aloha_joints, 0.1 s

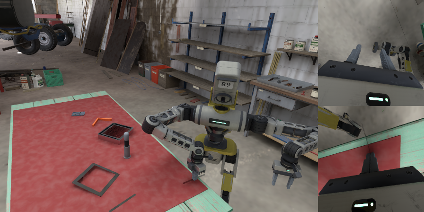R joints 96 30 -117 130 -102 68 -36, 284 -87 24, 0 0 -100, 68 73 0, 0. L joints 84 89 -80 132 -88 93 42, 300 340 132, 0 0 -100, 0 -100 0, 56. Torso joints 329. Base. Camera 1256 -15 894, -87 -27 -40, -31 95 3
[1.462, 1.557, -1.390, 2.298, -1.527, 1.625, 0.742, 0.51, 1.676, 0.517, -2.042, 2.272, -1.780, 1.188, -0.622, 0.00, 0.329, 0.000, 0.000, 0.000]

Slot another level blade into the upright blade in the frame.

[1.462, 1.557, -1.390, 2.299, -1.527, 1.625, 0.742, 0.51, 1.737, 0.548, -1.991, 2.296, -1.687, 1.224, -0.657, 0.00, 0.329, 0.000, 0.000, 0.000]
